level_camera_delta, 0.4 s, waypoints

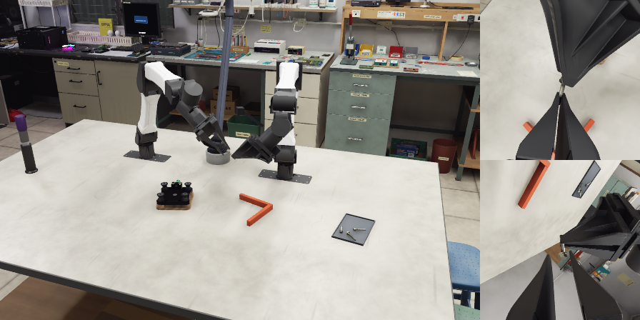R -53 564 1319, 66 54 -52, 74 -56 36, 24. L -20 579 1310, -69 71 -13, 6 23 97, 4. Camera 777, 0 41 91, 100 1 0

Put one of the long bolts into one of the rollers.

R504497498498500499500 L500500500500500500496
